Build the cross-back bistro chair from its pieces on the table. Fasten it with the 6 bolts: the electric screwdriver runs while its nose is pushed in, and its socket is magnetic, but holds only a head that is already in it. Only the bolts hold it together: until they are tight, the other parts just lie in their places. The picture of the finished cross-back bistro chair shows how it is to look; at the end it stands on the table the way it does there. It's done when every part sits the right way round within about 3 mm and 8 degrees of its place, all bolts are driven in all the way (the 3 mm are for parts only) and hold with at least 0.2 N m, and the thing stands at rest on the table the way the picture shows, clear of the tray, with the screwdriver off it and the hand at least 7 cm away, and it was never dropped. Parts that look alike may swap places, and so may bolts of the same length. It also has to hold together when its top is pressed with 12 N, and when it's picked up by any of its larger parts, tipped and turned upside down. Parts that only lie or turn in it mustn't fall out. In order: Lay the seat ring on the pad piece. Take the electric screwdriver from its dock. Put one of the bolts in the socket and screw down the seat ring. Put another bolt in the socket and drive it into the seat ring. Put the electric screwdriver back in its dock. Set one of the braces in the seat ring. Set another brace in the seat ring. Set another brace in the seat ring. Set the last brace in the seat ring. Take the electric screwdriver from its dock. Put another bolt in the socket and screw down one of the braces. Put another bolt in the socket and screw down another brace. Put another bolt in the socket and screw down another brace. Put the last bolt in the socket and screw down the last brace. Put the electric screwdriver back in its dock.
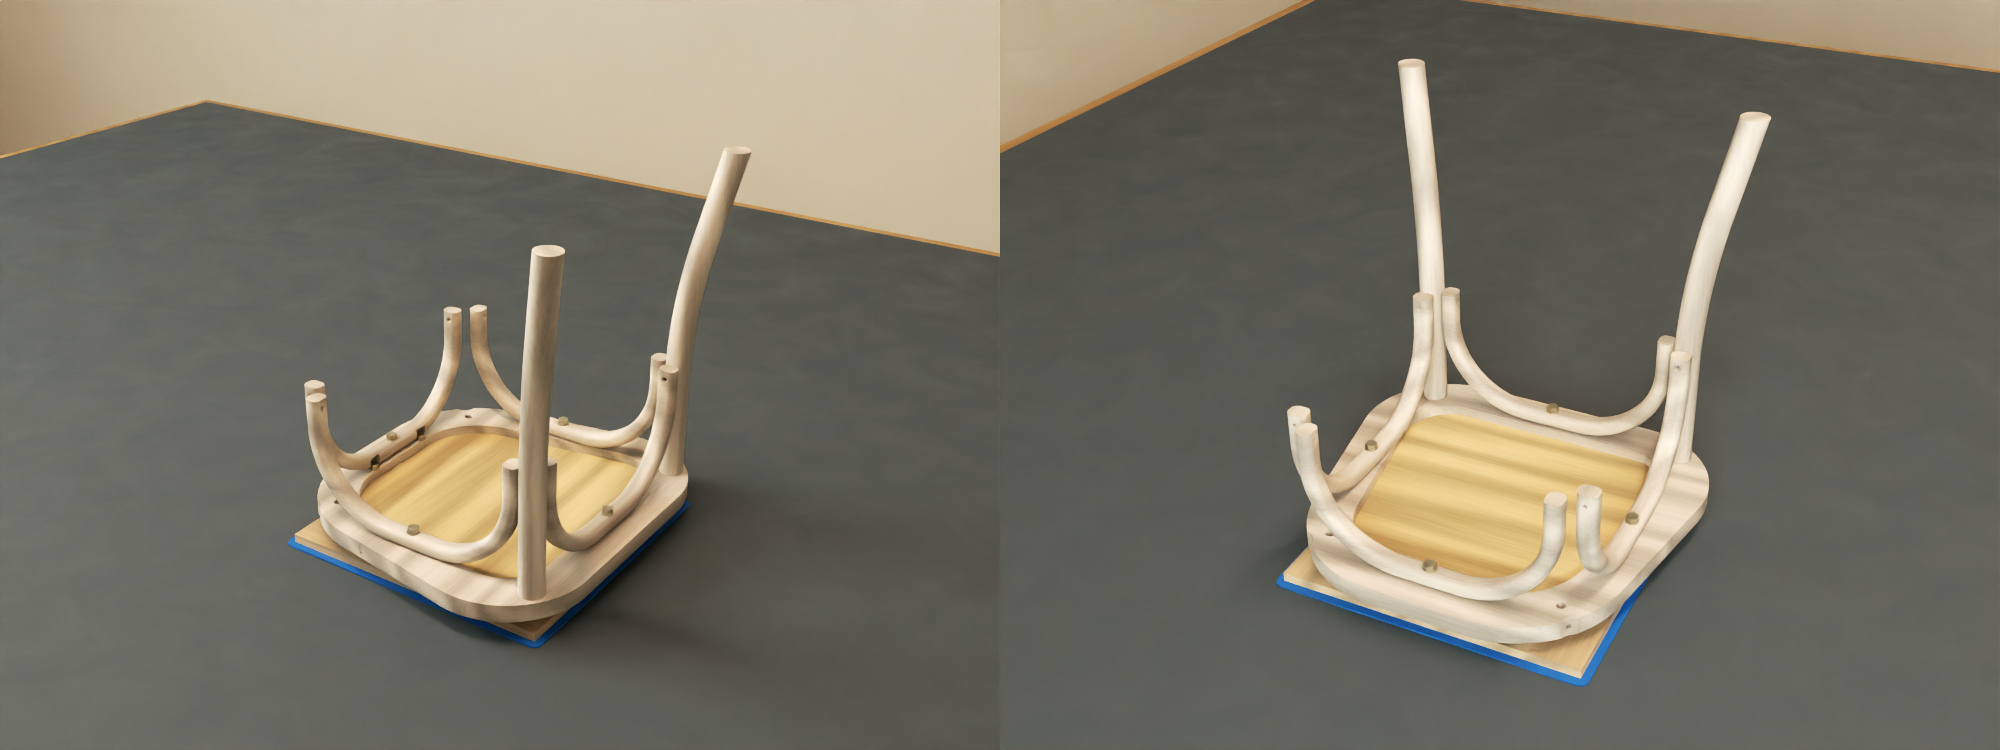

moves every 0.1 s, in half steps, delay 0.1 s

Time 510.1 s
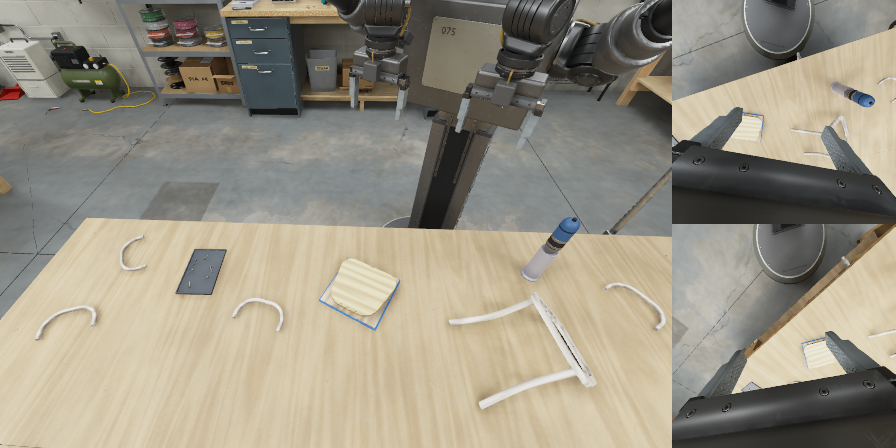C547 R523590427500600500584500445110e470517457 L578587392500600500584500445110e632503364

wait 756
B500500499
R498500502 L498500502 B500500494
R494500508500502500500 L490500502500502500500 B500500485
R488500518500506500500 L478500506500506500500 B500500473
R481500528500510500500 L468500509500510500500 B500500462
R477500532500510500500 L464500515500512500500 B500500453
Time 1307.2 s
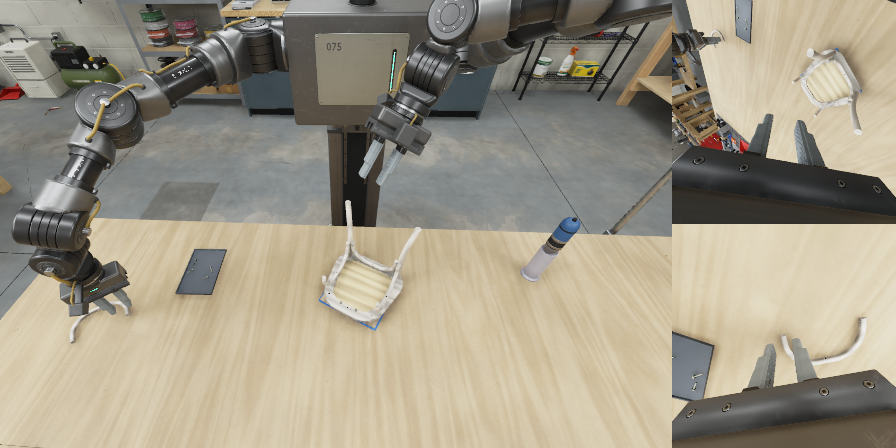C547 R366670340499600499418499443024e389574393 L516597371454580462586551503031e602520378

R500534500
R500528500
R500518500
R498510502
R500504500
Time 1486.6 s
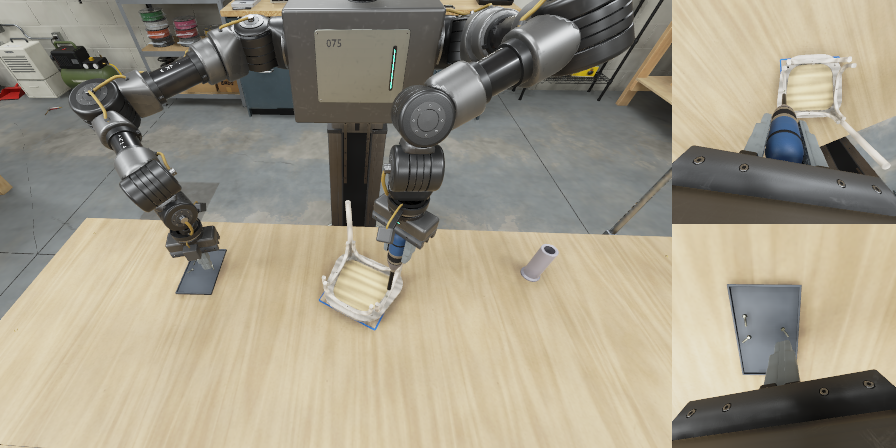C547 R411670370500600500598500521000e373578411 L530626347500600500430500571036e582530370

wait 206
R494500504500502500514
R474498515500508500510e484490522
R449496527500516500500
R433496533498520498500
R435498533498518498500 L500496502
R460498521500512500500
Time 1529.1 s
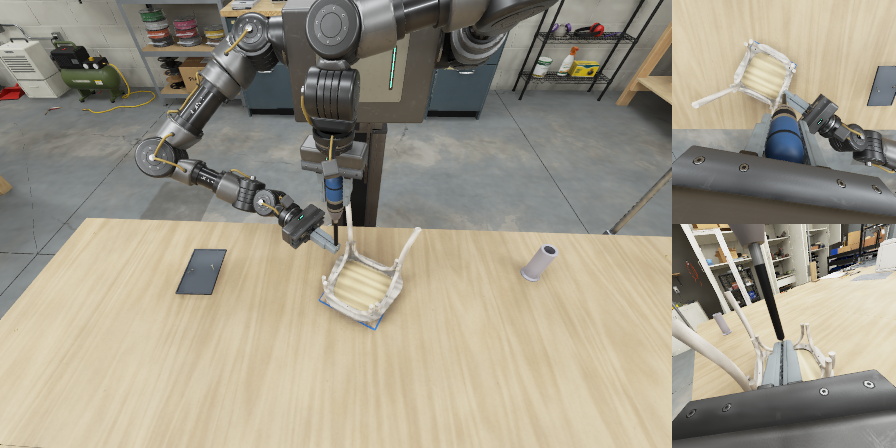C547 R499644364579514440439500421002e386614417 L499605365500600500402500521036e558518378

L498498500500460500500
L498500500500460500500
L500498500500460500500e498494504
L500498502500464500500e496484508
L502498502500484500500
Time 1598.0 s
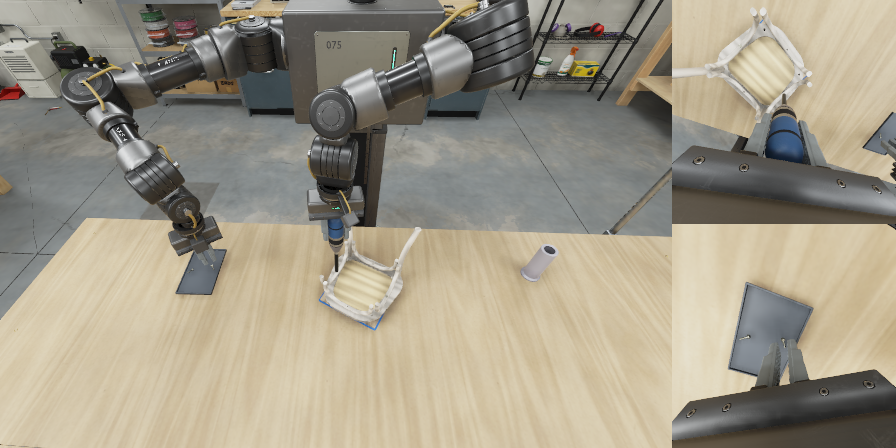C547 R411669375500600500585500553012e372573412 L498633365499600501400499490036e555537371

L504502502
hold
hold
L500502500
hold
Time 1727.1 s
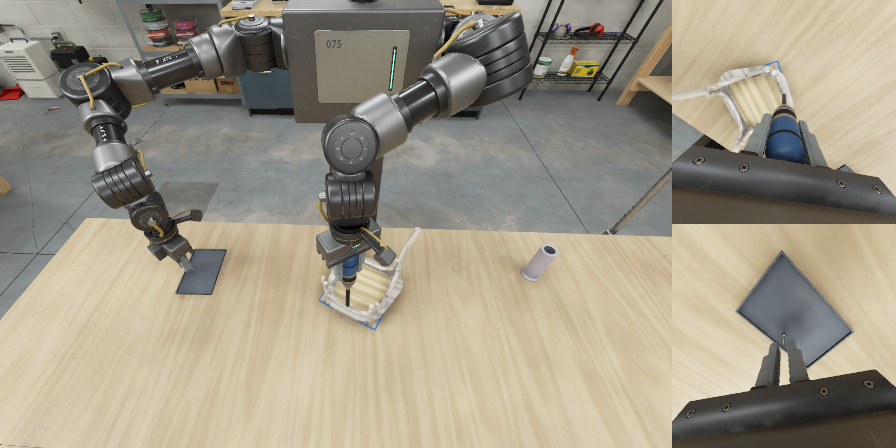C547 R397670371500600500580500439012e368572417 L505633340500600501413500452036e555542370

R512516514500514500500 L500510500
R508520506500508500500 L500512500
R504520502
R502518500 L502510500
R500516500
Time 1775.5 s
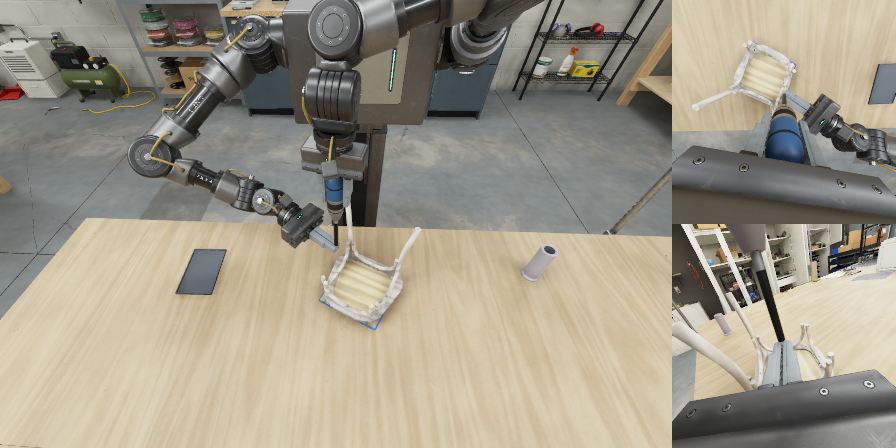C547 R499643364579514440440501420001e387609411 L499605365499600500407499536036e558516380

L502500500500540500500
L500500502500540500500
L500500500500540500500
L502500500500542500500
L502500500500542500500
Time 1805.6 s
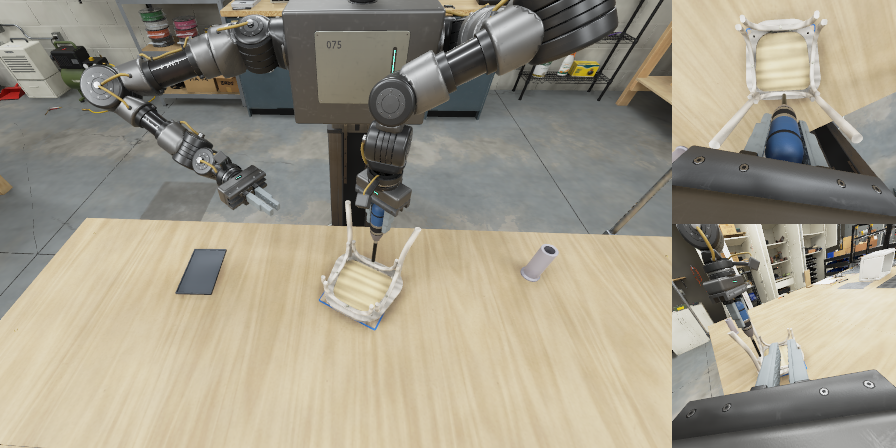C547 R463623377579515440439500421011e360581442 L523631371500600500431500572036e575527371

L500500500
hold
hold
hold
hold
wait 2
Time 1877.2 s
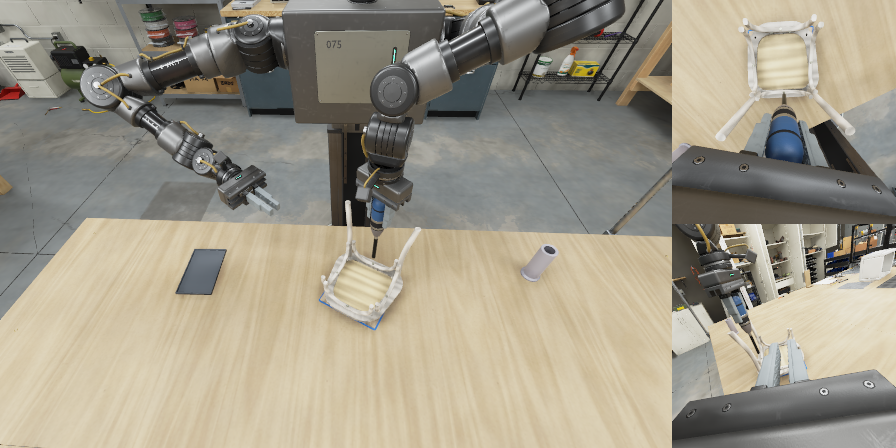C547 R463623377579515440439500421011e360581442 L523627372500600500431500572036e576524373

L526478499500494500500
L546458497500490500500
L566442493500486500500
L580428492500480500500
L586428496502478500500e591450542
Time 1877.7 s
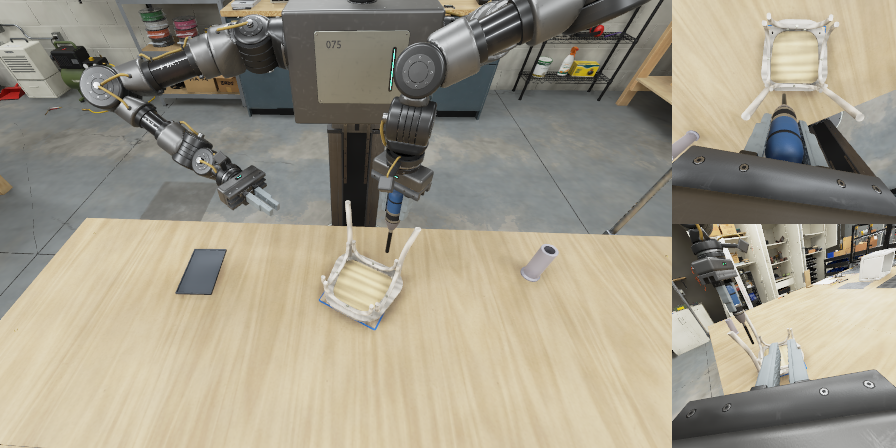C547 R463623377579514440439500421011e360581442 L535616370500600500424500565036e590517377

L592434500502478498500
L594446502500476498500
L602462500500470500500
L606480496500466500500
L614496496500462500500e597508544
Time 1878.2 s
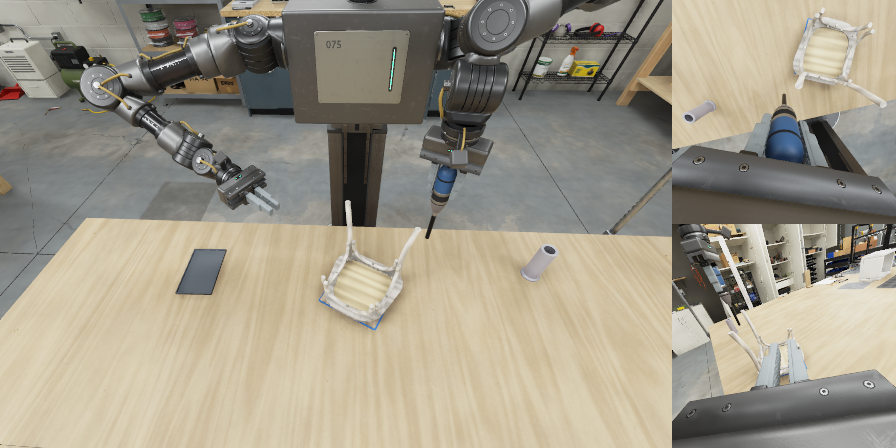C547 R463623377579514440439500421011e360581442 L559605370499600500411499546036e614511387

L616502496500462498500
L610500498500464498500
L604494498500464498500
L606494498500464500500e579518554
L610496498500462500500
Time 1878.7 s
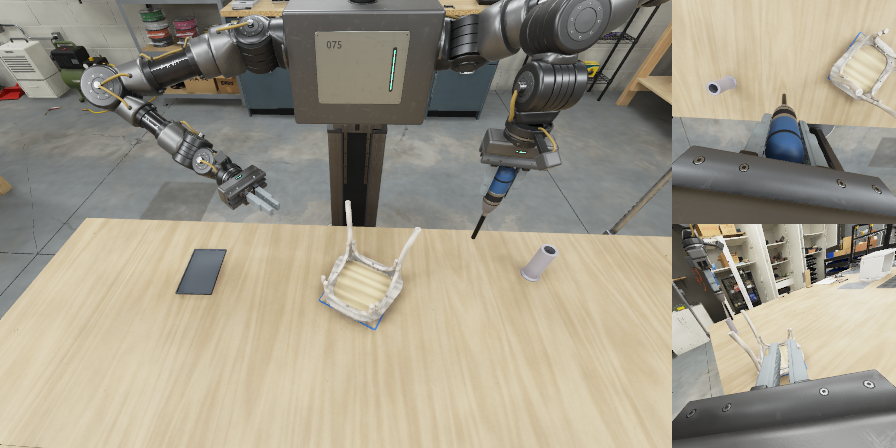C547 R464623377579514440439500421011e359581442 L583605369500600500402500519036e632514397

L614502498500464500500
L612508498500466498500
L614516494500468498500e561536551
L612520492500472498500
L610522492500474498500
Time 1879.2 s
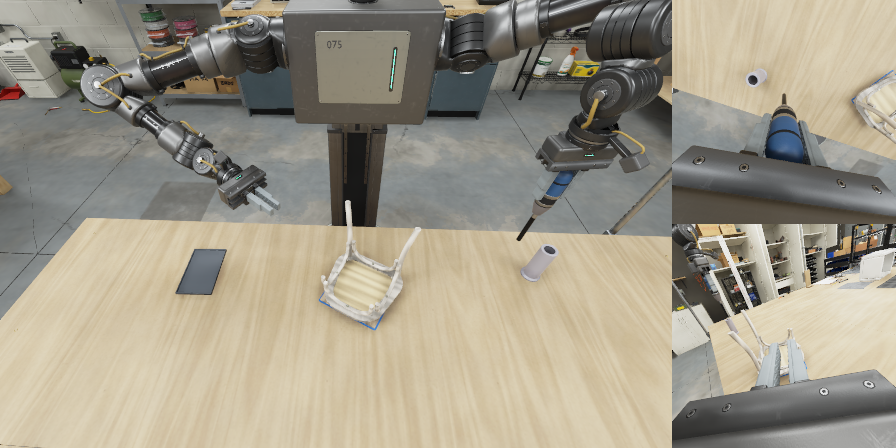C547 R464623377579515440439500421011e360581442 L613608368499600501401499488036e653524413

L596518492500478498500
L574512493500484498500e523520526
L546504495500490498500
L522500498
hold
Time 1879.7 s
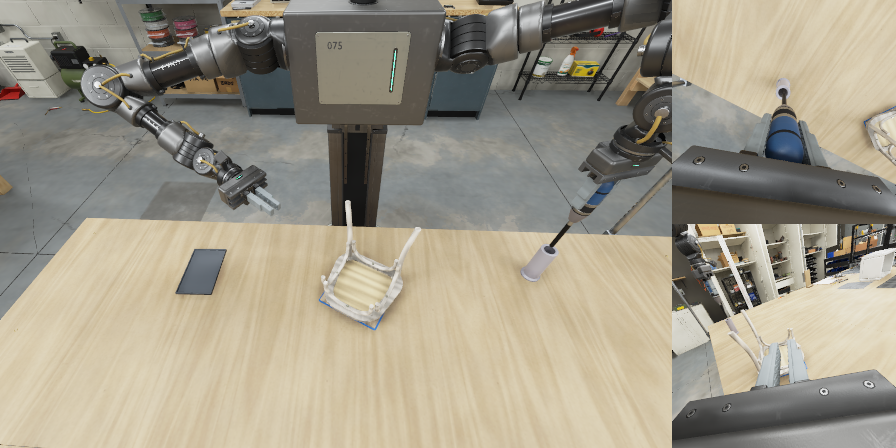C547 R464623377579515440439500421011e359581442 L629611367500600501403500476036e658529418

L500496500498500500500
hold
hold
hold
hold
hold
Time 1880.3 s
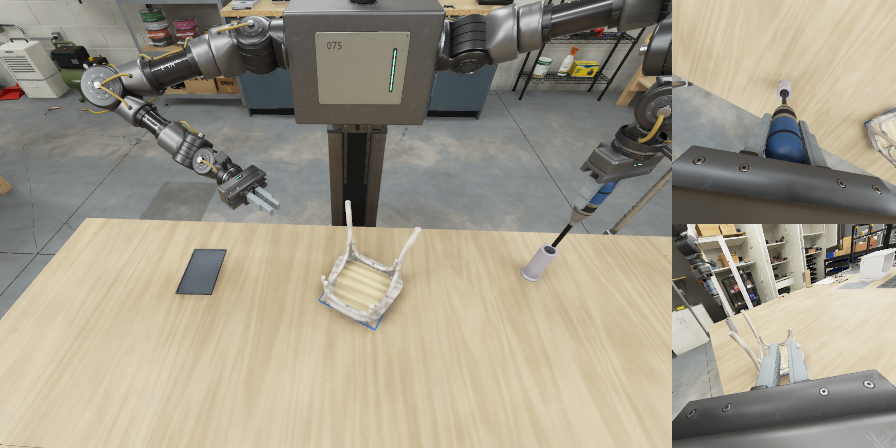C547 R464623377579515440439500421011e359581442 L629611367500600500403500475036e659529419

hold
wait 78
L500502500
L500510500
L502526502
L502544504
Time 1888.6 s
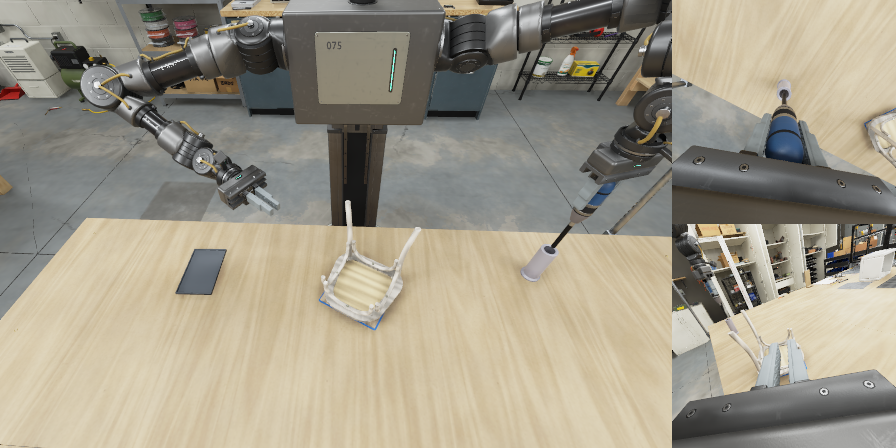C547 R464623377579515440439500421011e359581442 L629613367500600500403500475036e659531418

L502560504
L500564500
L500564500e506540484
L498558500
L498550500e506542490
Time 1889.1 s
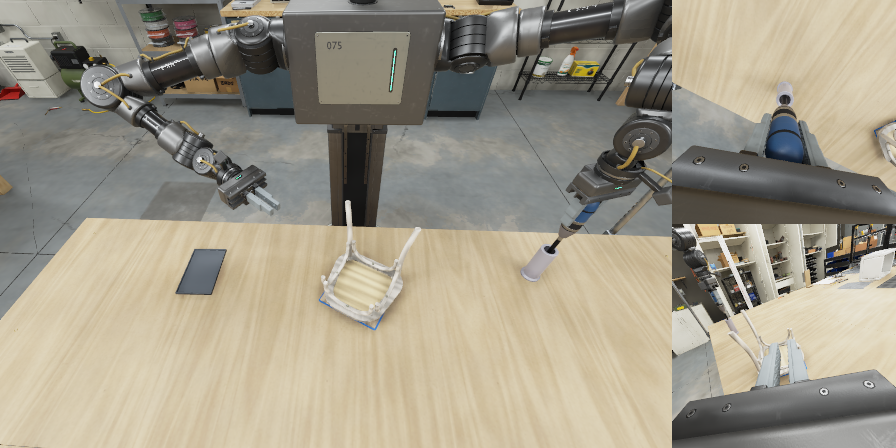C547 R464623377579515440439500421011e360581442 L630628367500600501403500475036e660539415

L498540502
L498528504
L498516502
hold
hold
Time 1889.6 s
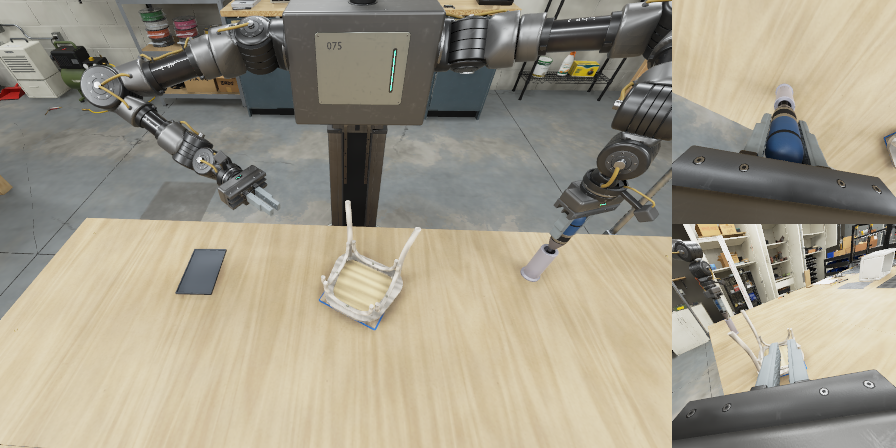C547 R464623377579515440439500421011e359581442 L629636368500600500403500475036e661544414

L500498500
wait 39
L500502502
L500506502
L500510502
L500510500
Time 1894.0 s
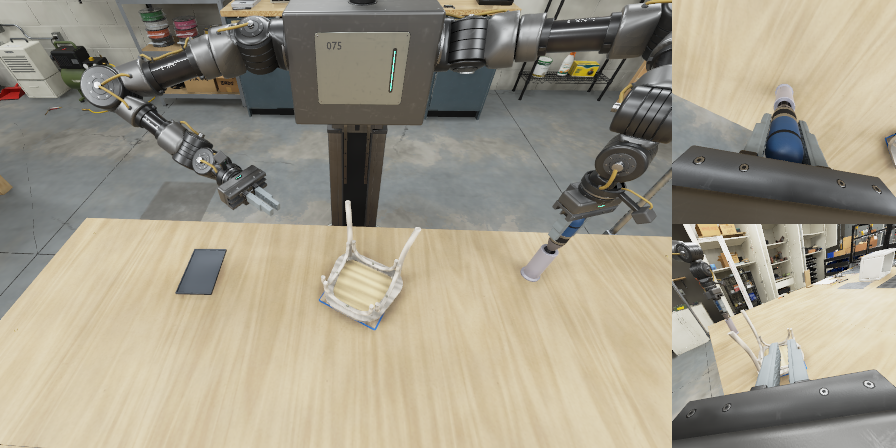C547 R464623377579515440439500421011e359581442 L629637368500600501403500475036e661545414

L500510500e502514498
L500508500
L500506502
L500504502e502512500
L498504500
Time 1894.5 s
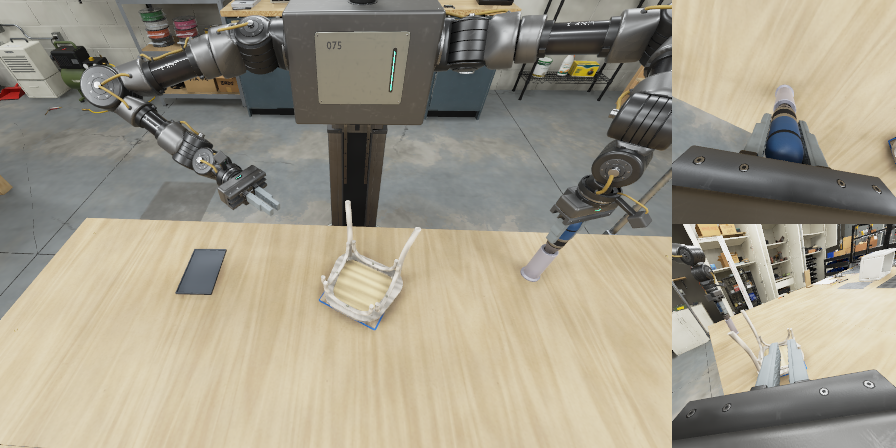C547 R464623377579515440439500421011e359581442 L629640368500600500403500475036e662548413

hold
L500502500
L500500500
hold
hold
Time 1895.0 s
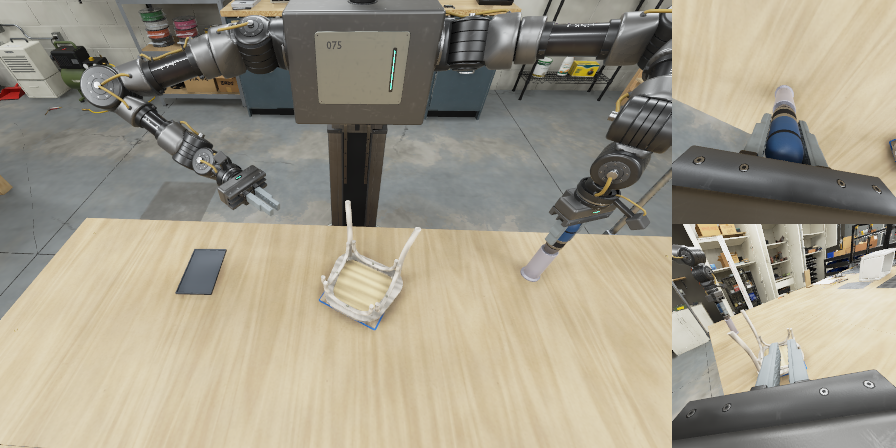C547 R464623377579515440439500421011e359581442 L629641368500600500403500475036e662548413

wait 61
L500500502500500500529
hold
hold
hold
R500500500500500500540
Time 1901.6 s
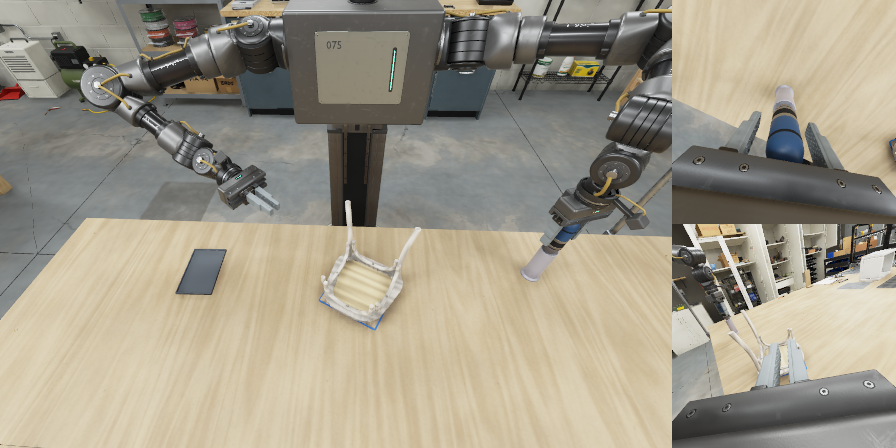C547 R464623377579514440439500421011e359581442 L629641368500600500403500475065e662549413

R500500500500500500540
R500500500500500500540
R500500500500500500534
hold
hold
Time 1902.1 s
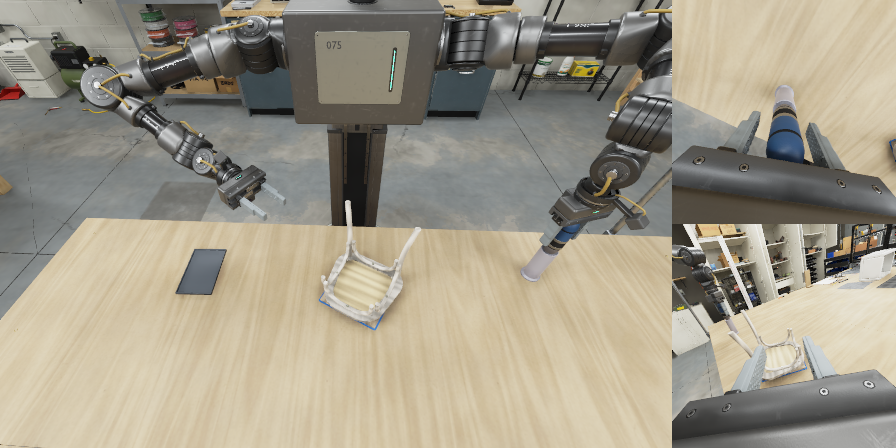C547 R464623377579515440439500421064e360581442 L629641368500600500403500475065e662549413

L500498500
L500490500
L500480500
L500466500
L500454500
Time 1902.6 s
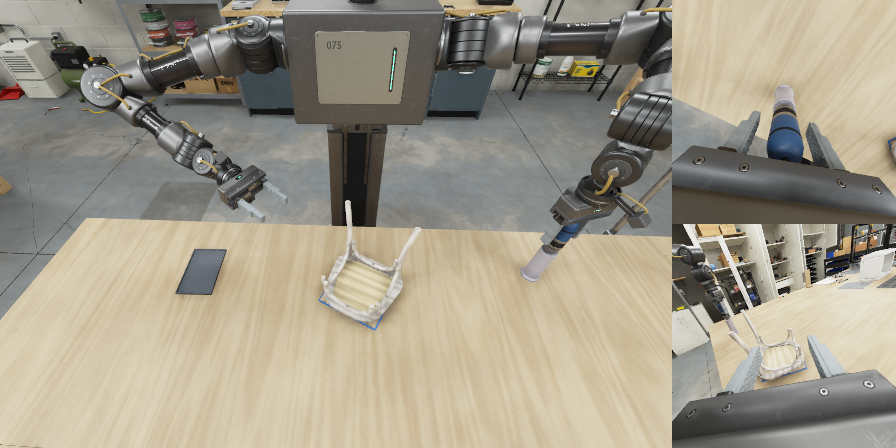C547 R464623377579515440439500421064e360581442 L629638368500600500403500475065e662547414

L500444502
L500438502
L500438502
L500444500
L500458498e494472502
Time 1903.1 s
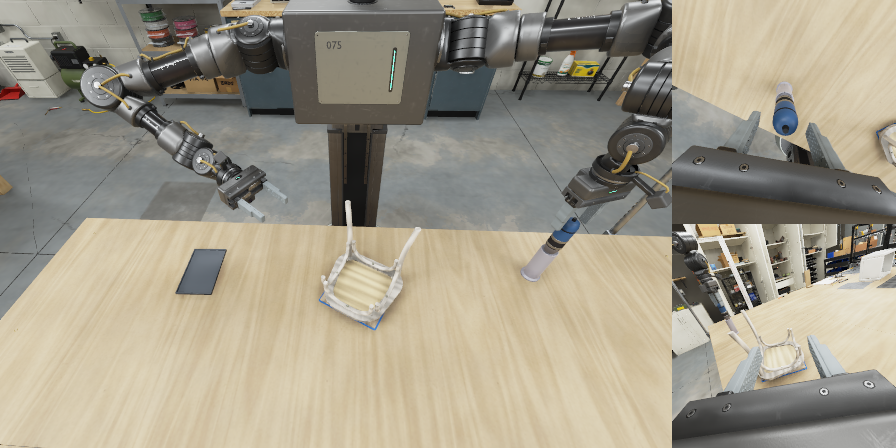C547 R464623377579514440439500421064e360581442 L629625368500600500403500475065e662542417

L500474498
hold
hold
L502500500
hold
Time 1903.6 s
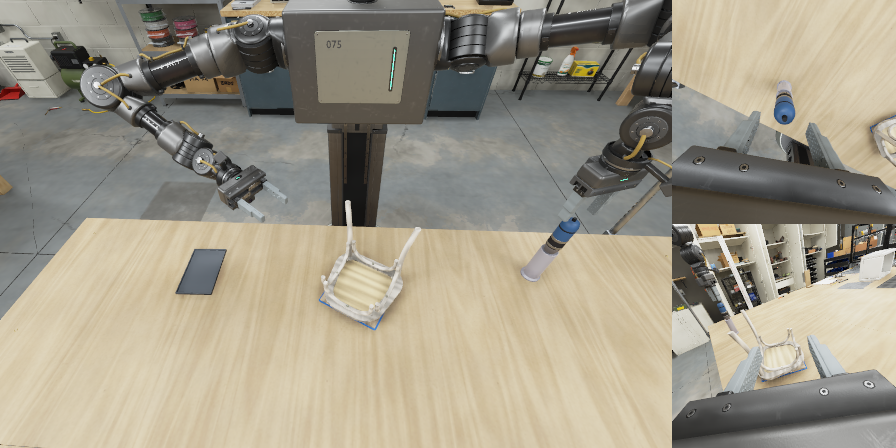C547 R463623377579515440439500421064e360581442 L629620368500600500403500475065e662540417

hold
hold
hold
hold
hold
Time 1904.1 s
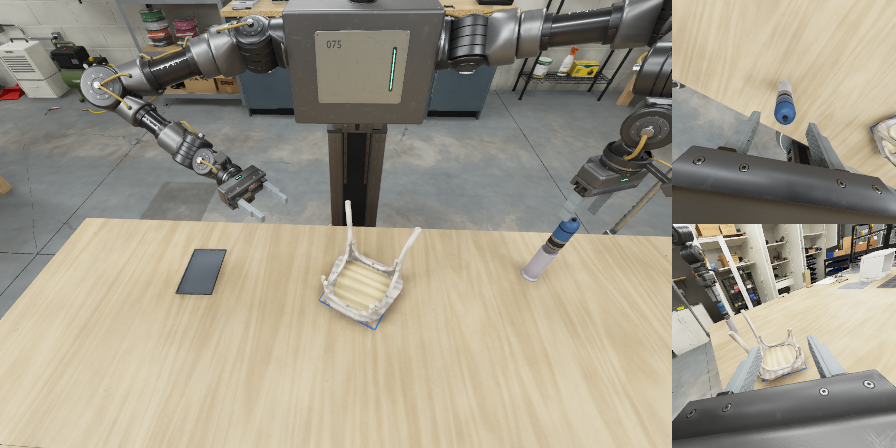C547 R464623377579515440439500421064e360581441 L630620368500600500403500475065e662540417

hold
hold
hold
hold
hold
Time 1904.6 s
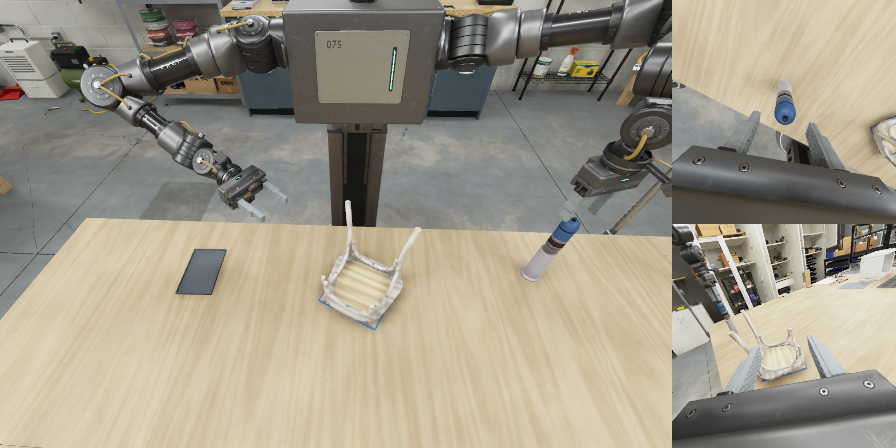C547 R464623377579515440439500421064e360581442 L630620368500600500403500475065e662540417

done
